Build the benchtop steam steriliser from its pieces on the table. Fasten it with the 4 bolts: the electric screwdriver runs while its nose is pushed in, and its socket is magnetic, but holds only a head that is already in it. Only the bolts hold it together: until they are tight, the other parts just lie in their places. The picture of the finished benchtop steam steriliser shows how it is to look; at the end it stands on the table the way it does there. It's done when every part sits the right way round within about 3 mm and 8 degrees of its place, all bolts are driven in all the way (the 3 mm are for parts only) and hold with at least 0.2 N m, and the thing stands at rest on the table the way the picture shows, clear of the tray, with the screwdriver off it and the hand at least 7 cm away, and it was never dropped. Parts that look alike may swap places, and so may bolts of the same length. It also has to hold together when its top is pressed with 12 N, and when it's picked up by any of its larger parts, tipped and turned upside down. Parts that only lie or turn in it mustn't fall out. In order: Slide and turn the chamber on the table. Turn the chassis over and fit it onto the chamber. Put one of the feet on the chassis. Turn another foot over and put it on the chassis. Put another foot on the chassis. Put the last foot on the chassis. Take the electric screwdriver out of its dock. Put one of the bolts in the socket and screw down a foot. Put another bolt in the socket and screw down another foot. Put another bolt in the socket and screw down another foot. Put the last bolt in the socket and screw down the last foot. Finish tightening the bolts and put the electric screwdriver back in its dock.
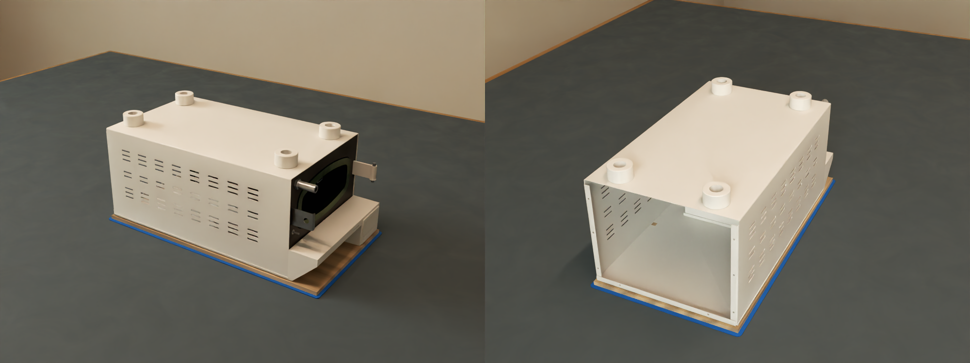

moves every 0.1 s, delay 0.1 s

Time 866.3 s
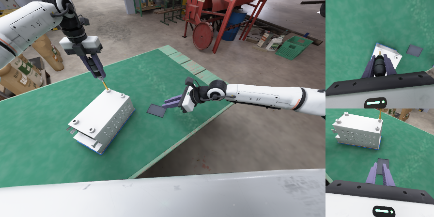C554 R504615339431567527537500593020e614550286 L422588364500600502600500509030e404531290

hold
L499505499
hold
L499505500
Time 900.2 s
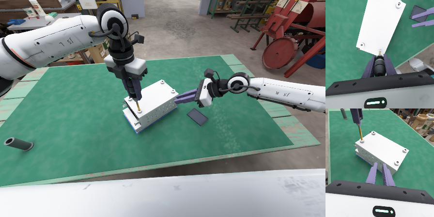C554 R519607341431567528537500593020e624546277 L473589330501600500592499462030e408533292

hold
hold
hold
hold
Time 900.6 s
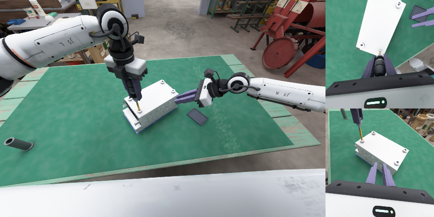C554 R519607341431567528537500593020e624546277 L473589330501600500592499462030e408533292

L500501500
L500504499
L500505499
L500506499
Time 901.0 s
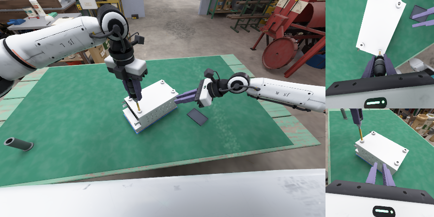C554 R519607341431567528537500593020e624546277 L473590330501600501592500462030e407534292

hold
hold
L499505500
hold
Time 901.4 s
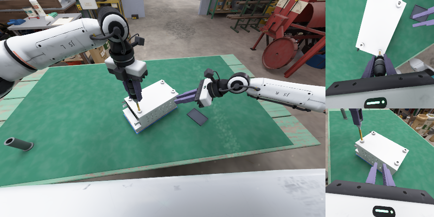C554 R519607341431567528537500593020e624546277 L473591330501600501592499462030e407534292

L499505500
hold
L500505500
hold
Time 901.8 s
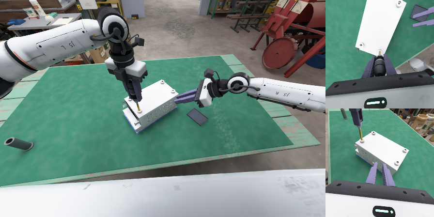C554 R519607341431567528537500593020e624546277 L473591330501600500592499462030e407534292

L500504500
hold
hold
L500505500
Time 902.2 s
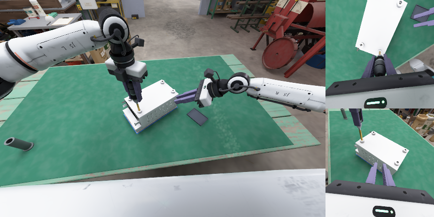C554 R519607341431567528537500593020e624546277 L473591330501600501593500463030e407534292

hold
hold
L500505501
hold
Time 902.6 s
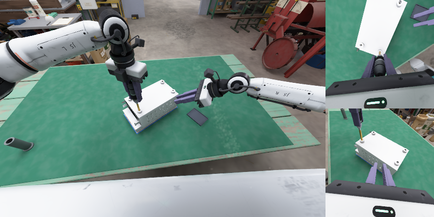C554 R519606341431567528537500593020e624546277 L473592330501600501592500462030e407535292

L500505500
L500505500
hold
hold
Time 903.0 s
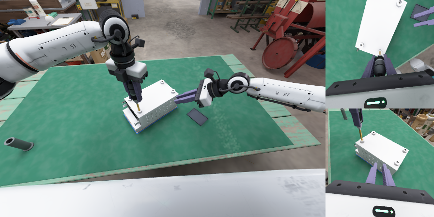C554 R519606341431567528537500593020e624546277 L473592330501600501592500462030e407535292

hold
hold
L500506500
hold
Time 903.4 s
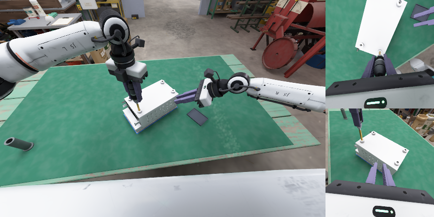C554 R519606341431567528537500593020e624546277 L473592330501600501592500462030e407535292

hold
hold
Le501512500
hold
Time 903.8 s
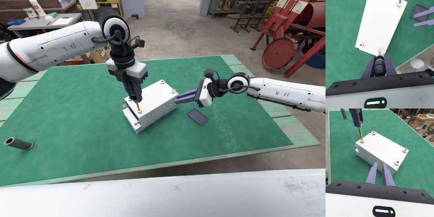C554 R519606341431567528537500593020e624546277 L473592330501600501592500462030e408536292

hold
hold
hold
hold
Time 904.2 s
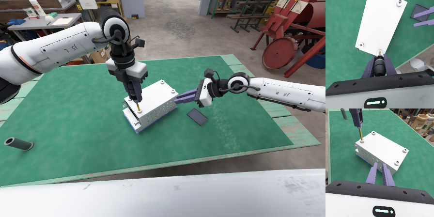C554 R519606341431567528537500593020e624546277 L473592330501600501592500462030e408537292

hold
hold
hold
hold
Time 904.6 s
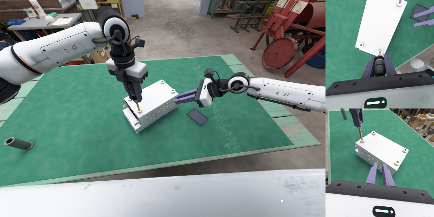C554 R519606341431567528537500593020e624546277 L473592330501600501592500462030e408537292

hold
hold
hold
hold
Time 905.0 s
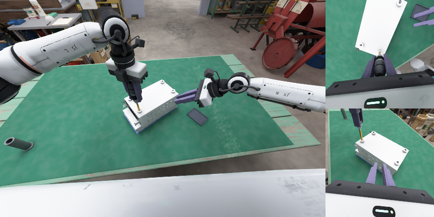C554 R519606341431567528537500593020e624546277 L473592330501600501592500462030e408537292

hold
hold
hold
hold
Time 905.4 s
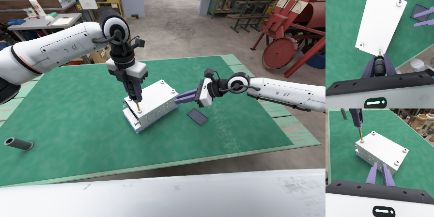C554 R519606341431567528537500593020e624546277 L473592330501600501592500462030e408537292

hold
hold
hold
hold
